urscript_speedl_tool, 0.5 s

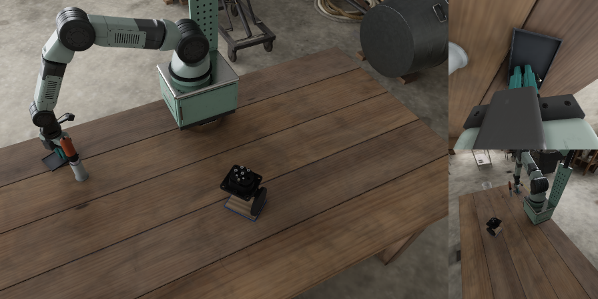R -597 1097 872, 0 100 1, -94 0 34, 8. Camera 1113, 1 77 64, 100 -2 0

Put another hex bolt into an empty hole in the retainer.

speedl(in_tool([0.000, -0.002, -0.053, 0.01, 0.02, 0.02]), a=5)
rq_move(254)
